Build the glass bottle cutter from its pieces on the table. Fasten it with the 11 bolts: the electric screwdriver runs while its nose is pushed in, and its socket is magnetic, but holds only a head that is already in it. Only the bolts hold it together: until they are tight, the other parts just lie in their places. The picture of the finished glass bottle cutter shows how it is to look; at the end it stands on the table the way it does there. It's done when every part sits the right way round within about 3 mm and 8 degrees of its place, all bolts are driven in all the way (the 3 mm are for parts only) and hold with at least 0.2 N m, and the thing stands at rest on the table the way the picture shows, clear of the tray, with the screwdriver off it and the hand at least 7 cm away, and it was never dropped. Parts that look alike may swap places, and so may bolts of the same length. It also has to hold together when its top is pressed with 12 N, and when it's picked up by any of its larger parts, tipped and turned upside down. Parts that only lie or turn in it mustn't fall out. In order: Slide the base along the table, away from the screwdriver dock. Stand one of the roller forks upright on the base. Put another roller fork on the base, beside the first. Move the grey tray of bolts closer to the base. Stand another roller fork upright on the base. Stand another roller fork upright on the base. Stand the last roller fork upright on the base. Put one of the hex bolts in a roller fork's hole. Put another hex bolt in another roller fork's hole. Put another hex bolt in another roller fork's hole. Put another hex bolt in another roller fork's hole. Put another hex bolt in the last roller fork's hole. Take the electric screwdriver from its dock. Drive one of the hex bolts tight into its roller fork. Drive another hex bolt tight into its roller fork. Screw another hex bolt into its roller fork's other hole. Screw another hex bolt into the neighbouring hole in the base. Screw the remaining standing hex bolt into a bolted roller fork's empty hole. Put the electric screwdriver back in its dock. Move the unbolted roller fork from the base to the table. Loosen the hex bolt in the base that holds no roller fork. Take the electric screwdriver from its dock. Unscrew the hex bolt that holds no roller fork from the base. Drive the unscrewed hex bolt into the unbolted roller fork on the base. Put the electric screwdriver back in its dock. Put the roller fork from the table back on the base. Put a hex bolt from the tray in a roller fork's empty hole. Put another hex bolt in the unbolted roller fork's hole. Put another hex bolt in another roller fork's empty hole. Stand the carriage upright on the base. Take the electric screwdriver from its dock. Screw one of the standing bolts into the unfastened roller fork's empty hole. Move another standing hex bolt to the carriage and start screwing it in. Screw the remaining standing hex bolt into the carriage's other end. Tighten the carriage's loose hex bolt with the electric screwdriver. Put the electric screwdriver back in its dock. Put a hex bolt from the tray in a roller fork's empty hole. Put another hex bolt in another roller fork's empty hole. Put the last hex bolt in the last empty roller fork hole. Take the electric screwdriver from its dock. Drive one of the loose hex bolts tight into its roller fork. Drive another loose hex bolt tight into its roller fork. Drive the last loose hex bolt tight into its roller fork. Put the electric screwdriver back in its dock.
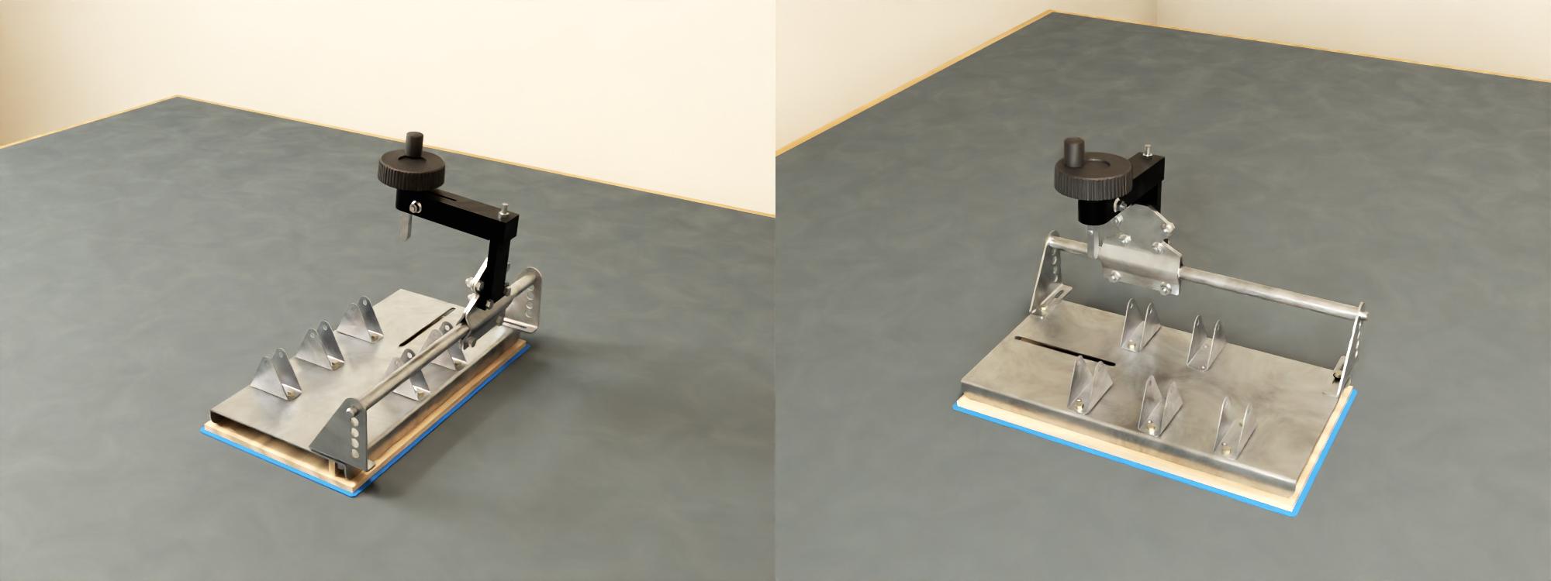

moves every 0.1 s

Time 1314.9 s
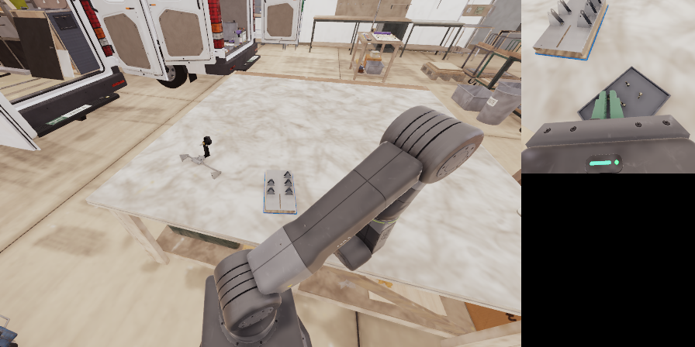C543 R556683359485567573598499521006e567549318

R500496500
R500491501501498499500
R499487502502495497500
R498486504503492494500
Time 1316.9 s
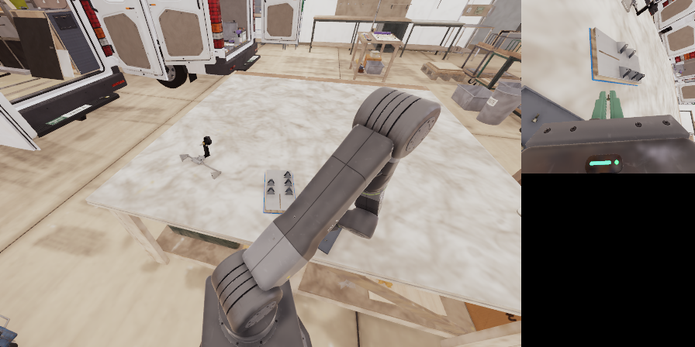C543 R550670376453556568504424565006e557545330

R496498511511481487500
R495498511512481488500
R495497510512481488500
R496497510512481488500
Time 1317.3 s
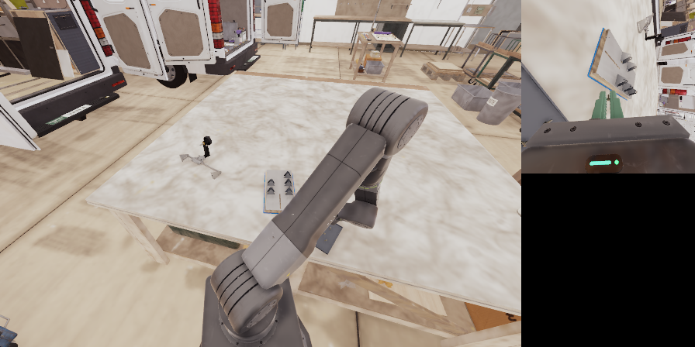C543 R549669382443554562469416545006e556547334

R496498510512481488500
R496499510512481489500
R496497509513481489500
R497497510513481489500
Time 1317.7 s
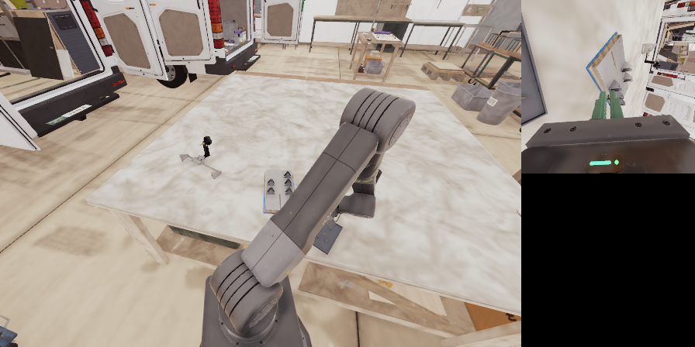C543 R547668386436554554445418517006e554549339

R496498509513480489500
R496498510513480490500
R496498510514481490500
R496499510514481491500
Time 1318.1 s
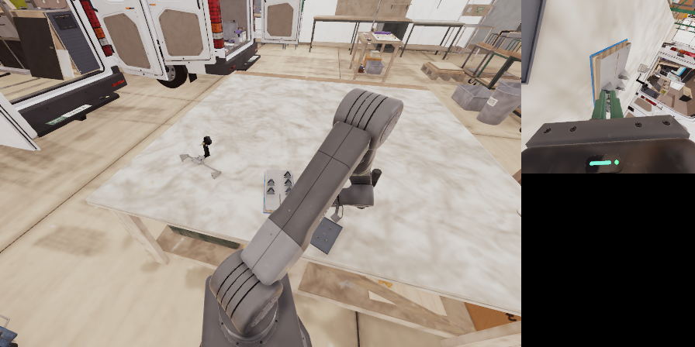C543 R546668390430554546434426488006e552550343

R496499510514480491500
R496500509514480491500
R496501509514480492500
R496501509515480492500
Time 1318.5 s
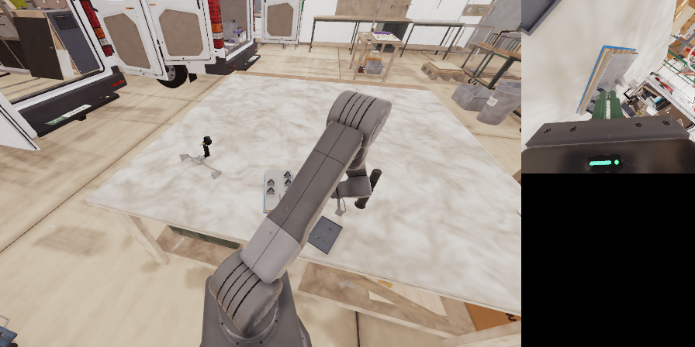C543 R545668395424556535435443450006e550553348

R497500509515480492500
R497500509515480493500
R497501509515479494500
R497501508515479494500
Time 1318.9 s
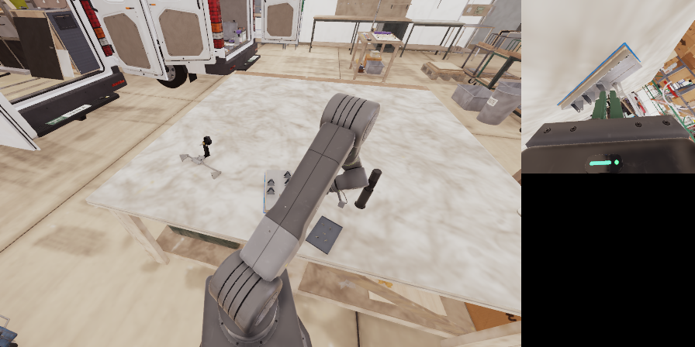C543 R544668399421557523450464421006e548557353

R497500509515479494500
R497500509515479495500
R497501510515479495500
R497502508514481496500
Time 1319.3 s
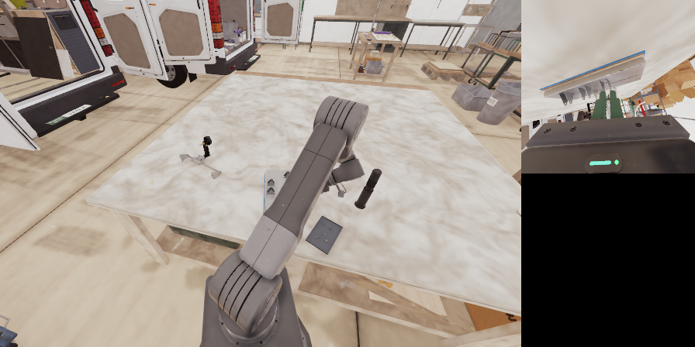C543 R543669403420560511476486404006e546560358

R496504507511484497500
R496505504508488498500
R496504502505493499500
R498504500503497499500
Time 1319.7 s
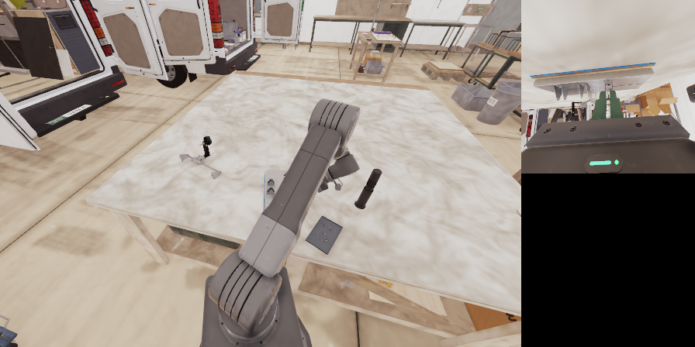C543 R542671406421561504494499400006e544563362

hold
hold
hold
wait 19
R498501499
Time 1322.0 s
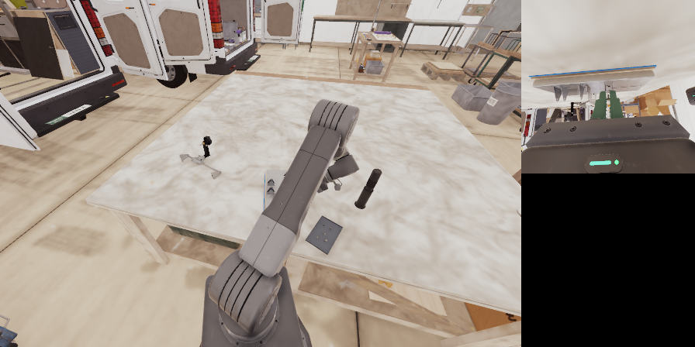C543 R542672406421561504495500400006e544563362

R497504499
R495509499
R493513499
R492513499
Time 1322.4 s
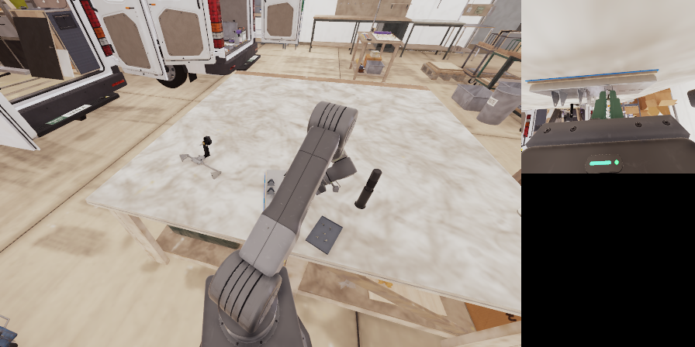C543 R540675406421561504495500400006e544565363

R494510499
R495505498
R496502498
R497501499
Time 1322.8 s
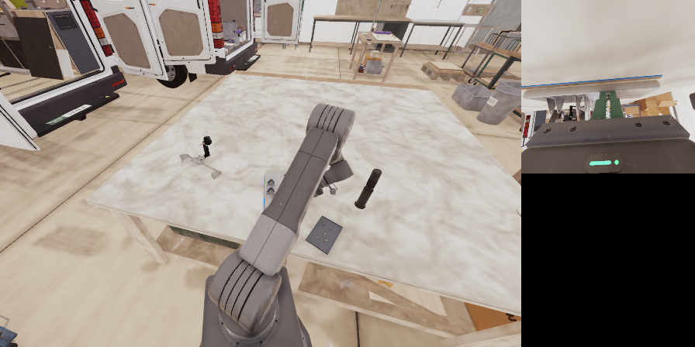C543 R538679405421561504495500400006e544567364

R498502500
hold
R499499498
R499499497
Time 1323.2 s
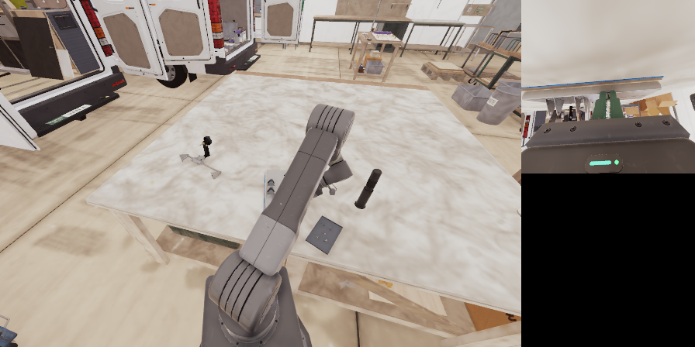C543 R538679406421561504495500400006e544567365

hold
R499500499
R499500500
R499500501
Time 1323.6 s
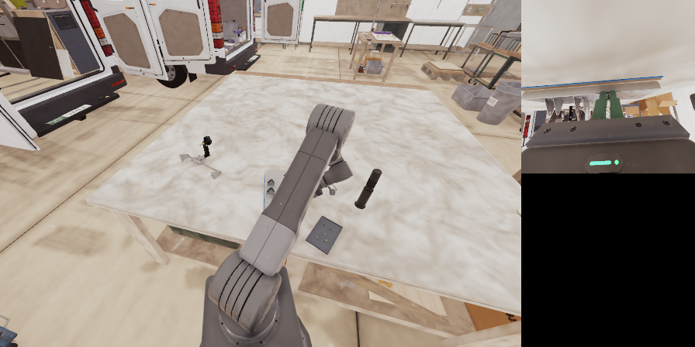C543 R538679405421561504495500400006e544567365

R499501500
R499501499
R499501497
hold
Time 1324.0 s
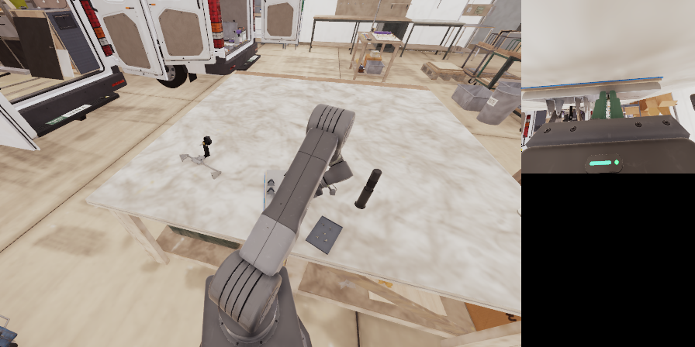C543 R538680405421561504495501400006e544567365

hold
R498501499
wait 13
R498500499
R498499499
R498498499
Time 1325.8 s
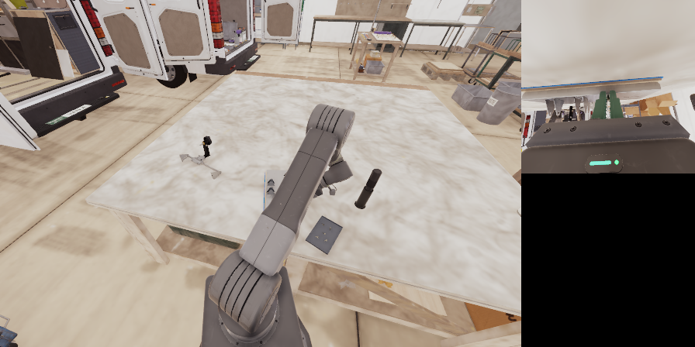C543 R538680406421561504495500400006e544567365

R498498500
R498498501
hold
R498500498
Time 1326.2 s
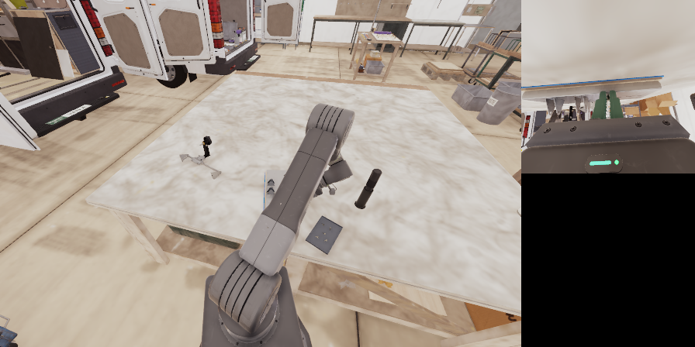C543 R537679406421561504495500400006e543567365

R499500497
hold
R499500499
R499500501
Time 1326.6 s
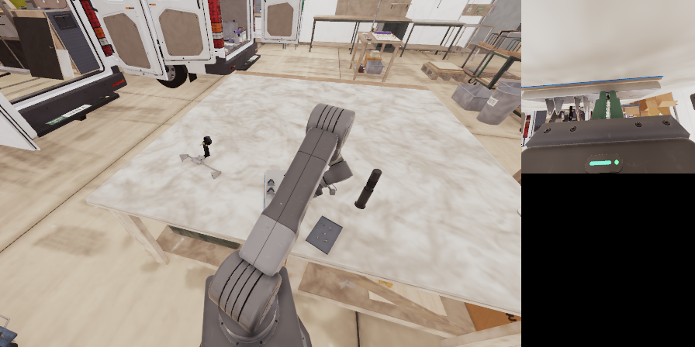C543 R538679405421561504495500400006e544567365

hold
hold
R499500499
R499501498
R500501497
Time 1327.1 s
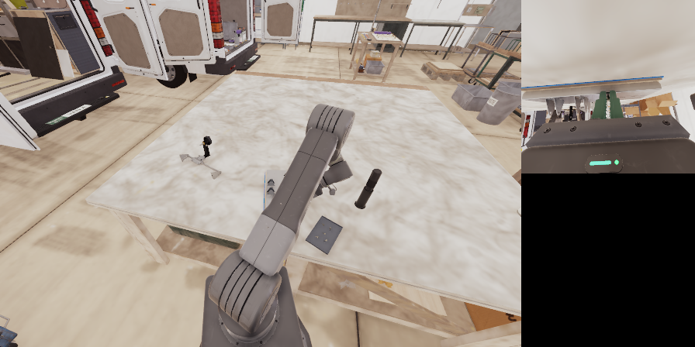C543 R538680406421561504495500400006e544567365

hold
hold
R499499501
R499499502
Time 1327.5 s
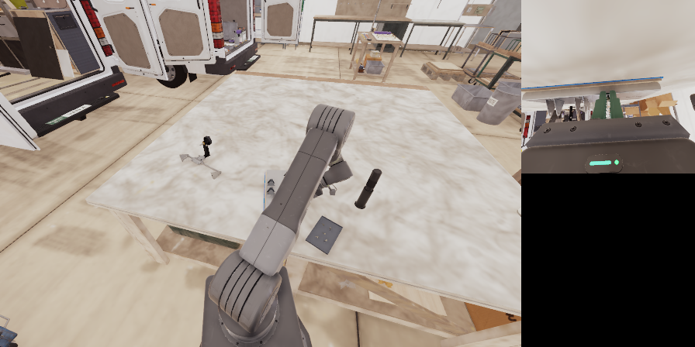C543 R538680406421561504495500400006e544567365

hold
R499501499
R499501497
R499501496
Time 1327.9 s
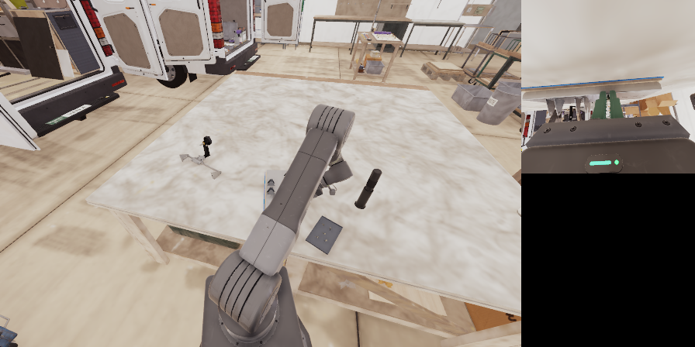C543 R538680406421561504495500400006e544568365

R500501497
R499500499
R498500500
hold
hold
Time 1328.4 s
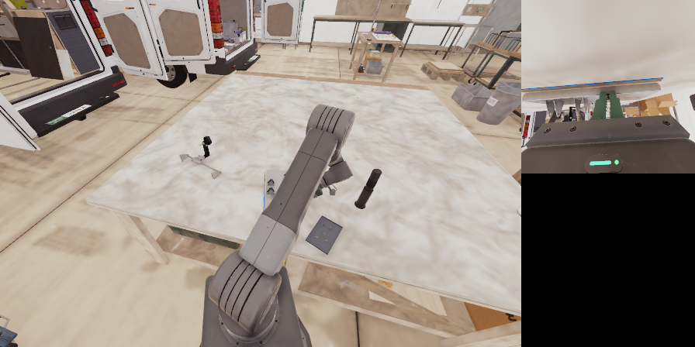C543 R538680406421562504495500400006e544568365

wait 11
R498499500500500500514
R498499500500500500504
hold
R498499500500500500497
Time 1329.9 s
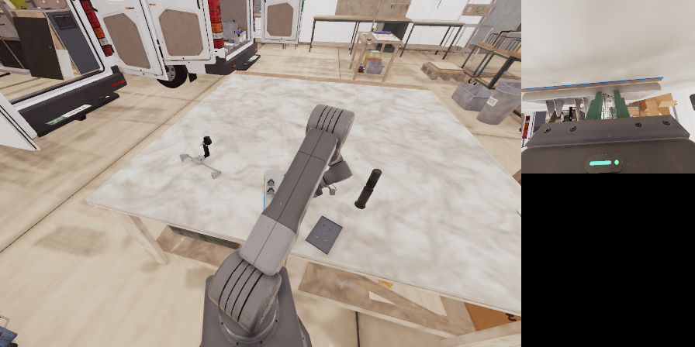C543 R538680406421562504495500400020e544568365

R500496499
R503492499
R506489499501500500497
R506489499501500500497
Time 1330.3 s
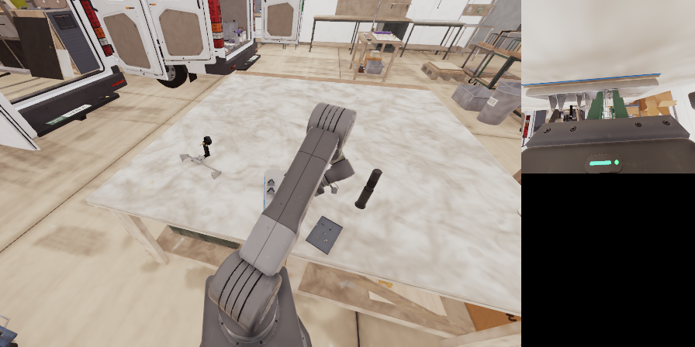C543 R539677406421562504495500400017e544566364

R504491500
hold
hold
R499499499500500500497
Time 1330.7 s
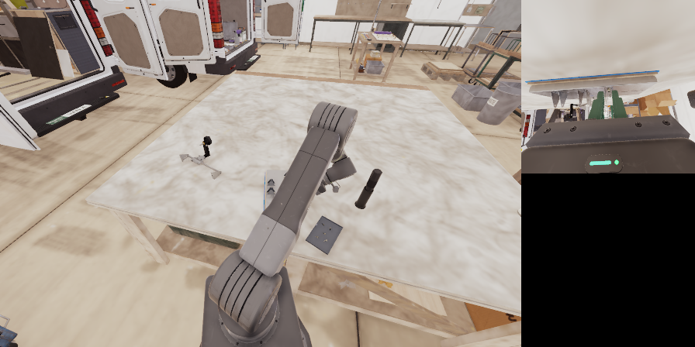C543 R540675406421562504495500400011e544565363

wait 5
R499499499500500500503
hold
hold
hold
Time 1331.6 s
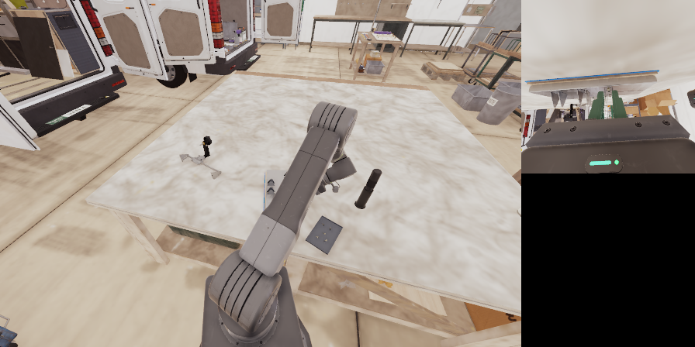C543 R540675406421561504495500400014e544565363

R500499499500500500497
hold
hold
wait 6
R499500499500500500503
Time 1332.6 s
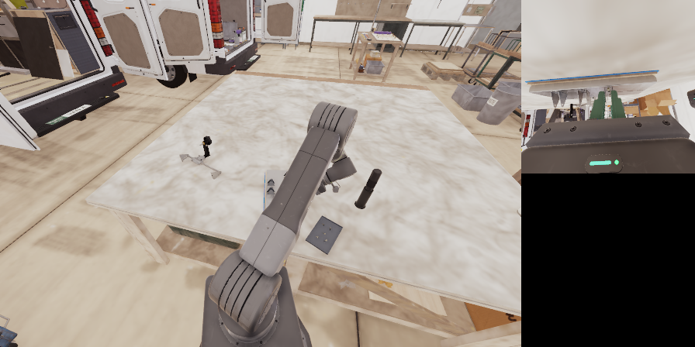C543 R540675406421561504495500400011e544565363

hold
hold
R499498499
R500497498500501499497
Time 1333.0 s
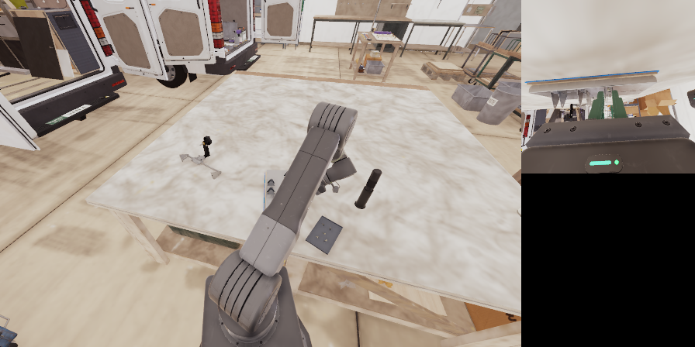C543 R540675406421561504495500400014e544565363

R501495497500502498500
R504494496500506495500
R506494494499510492515
R509496491498513488505
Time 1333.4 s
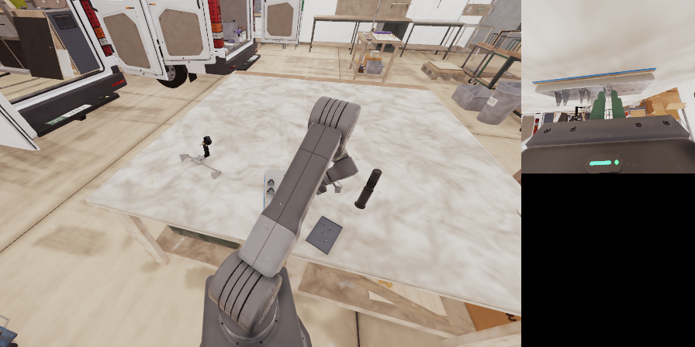C543 R542674404426566510487500401011e543560360

R511498490497516485500
R512498489496518484500
R511497487495518484500
R511497486494518485500
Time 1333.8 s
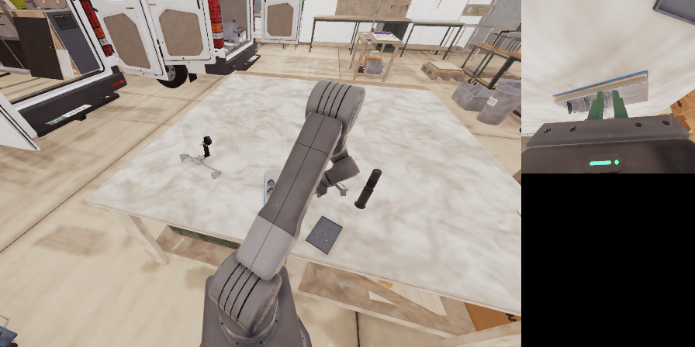C543 R547673400446582522462500407016e538547352

R511497487492518485500
R512498487491518485500
R511499486491518486500
R512501485490519487500
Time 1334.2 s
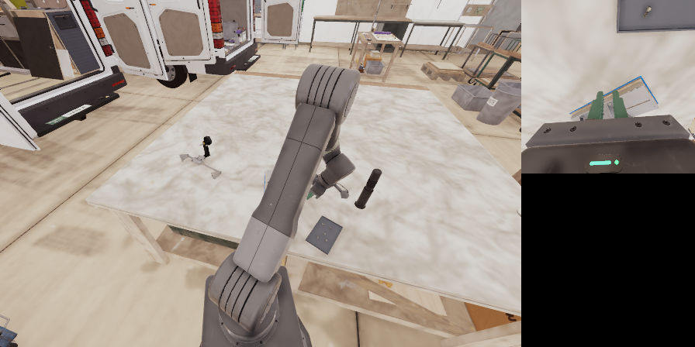C543 R552672394471593522439500421016e531539348

R513501484488519487500
R513501483487519487500
R513501482486519488500
R512501482485519490500
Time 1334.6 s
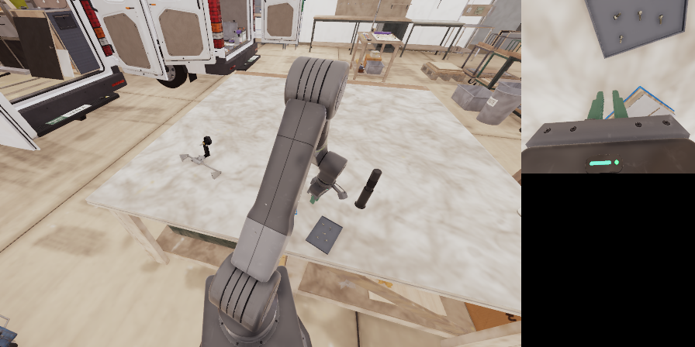C543 R558673388493599509419500441016e525537348

R512501482485519491500
R511501480484519492500
R510501479484519492500
R509500480483520494500
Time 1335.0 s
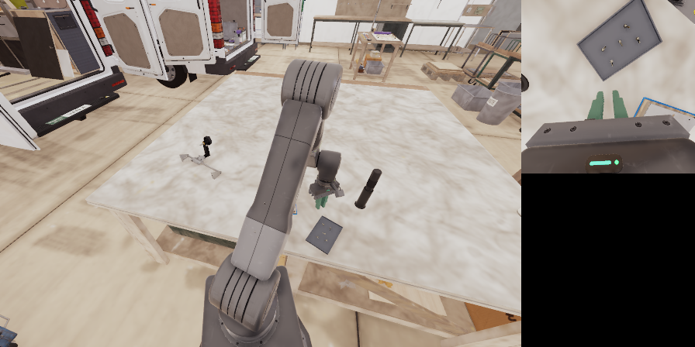C543 R563674380504599487406500466016e524539351

R508501481483520495500
R508502482483519496500
R507502481483519498500
R507502482483519500500
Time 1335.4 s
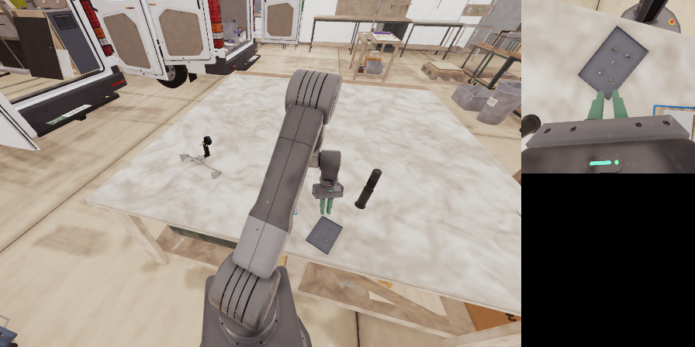C543 R567674373503594465400500491016e528545356

R506503482483518501500
R505502483483518501500
R504501483483518502500
R504501484484518504500
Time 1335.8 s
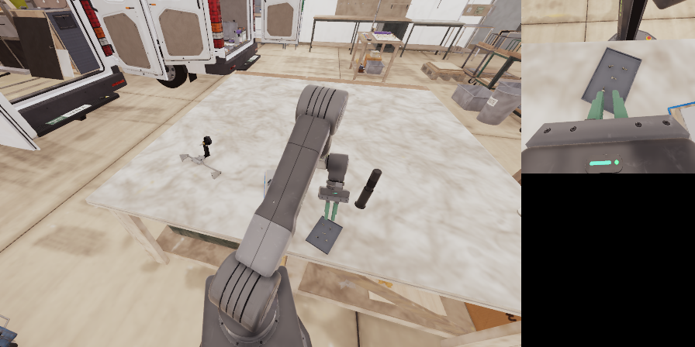C543 R570675365487580442402500522016e536555361

R503503485486517505500
R502506488489513504500
R501509491492509503500
R500508495496505501500
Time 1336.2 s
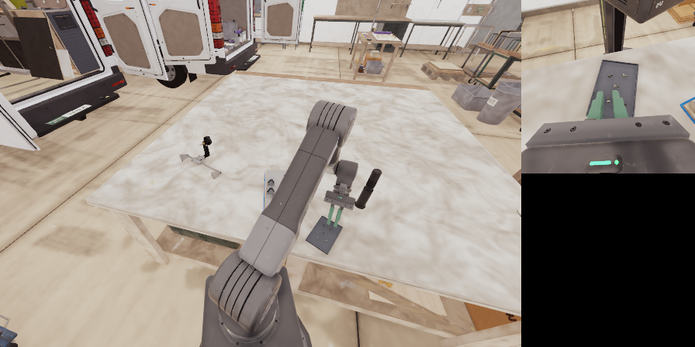C543 R571678360470568433409500541016e544565363

R500506498498502500500
hold
hold
R499499499
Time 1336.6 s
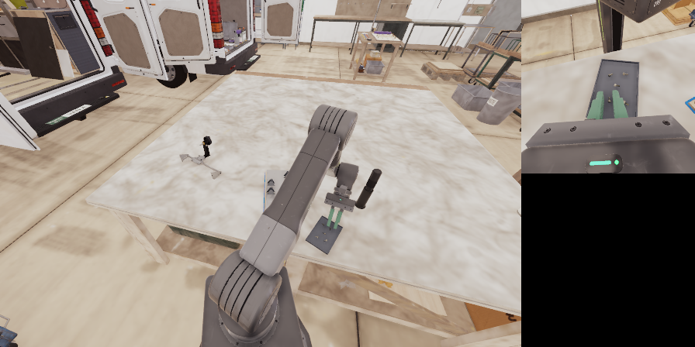C543 R571680360468567433410500543016e545567364

hold
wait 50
R499500499500500500497
R499502499
R499505500501499500500
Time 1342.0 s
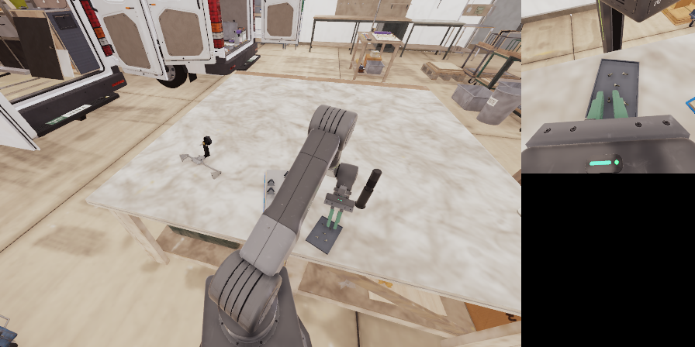C543 R571681360468567433410500543016e545568364

R499507500501498500500
R499506499
R499504499
hold
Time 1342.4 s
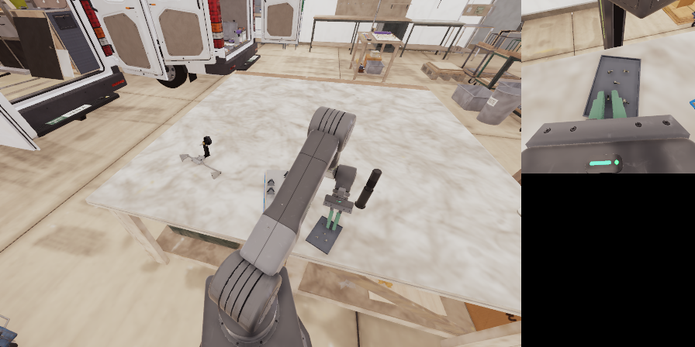C543 R571683360469567432409500541013e545569365

hold
hold
R500500499500500500503
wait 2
R499499499
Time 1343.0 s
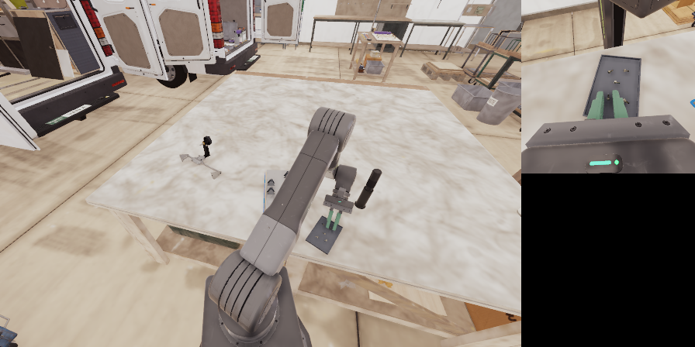C543 R571683360469567432409500541016e545570365

R499499499500500500497
hold
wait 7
R499499499500500500503
hold
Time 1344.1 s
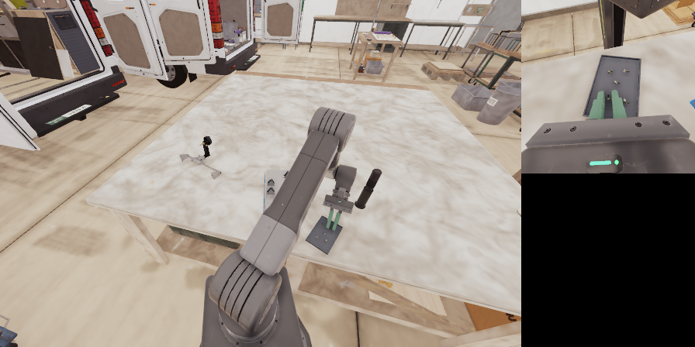C543 R571683360469567432409500541013e545570365

hold
hold
R500500499500500500497
hold
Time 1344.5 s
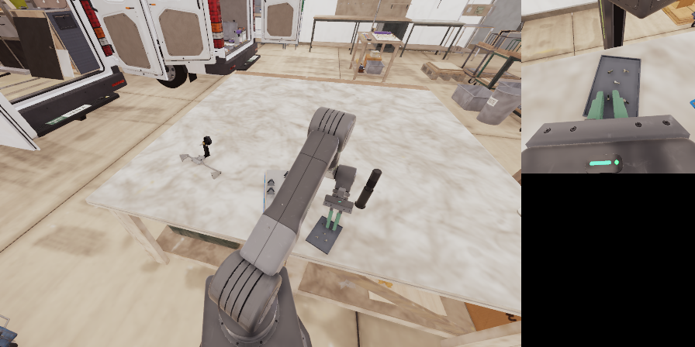C543 R571683360469567432409500541016e545570365

hold
hold
R499499499500500500497
hold
